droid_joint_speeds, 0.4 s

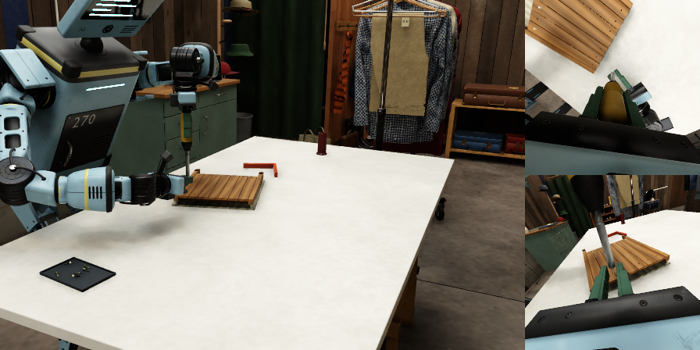R joints 71 39 -59 90 136 -50 93, 505 -49 870, -3 99 -15, 100 3 0, 15. L joints 125 4 -83 78 96 -99 -65, 505 -40 1013, 0 0 -100, 64 -77 0, 34. Torso joints 393. Base. Camera 1361 -1259 1328, -43 86 -29, 89 45 2

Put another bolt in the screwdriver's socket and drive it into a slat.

[0.00, 0.01, 0.01, 0.00, 0.00, -0.01, 0.00, 0.87, 0.06, 0.02, 0.05, 0.01, 0.04, -0.07, 0.00, 0.78, 0.000, 0.000, 0.000, 0.000]
